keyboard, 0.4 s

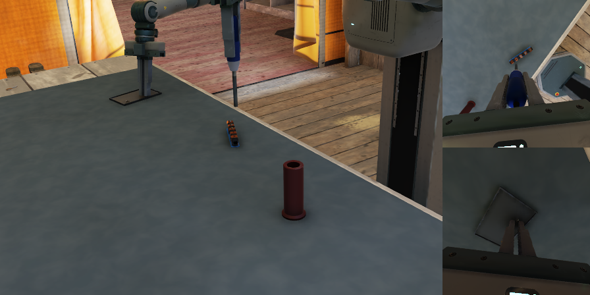R -291 555 1664, -9 97 -22, 92 0 -38, 9. L 7 326 1258, 0 100 0, 34 0 94, 33. Base. Camera 573, -3 42 91, 100 6 0

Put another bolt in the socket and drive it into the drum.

R> x9 L> x10
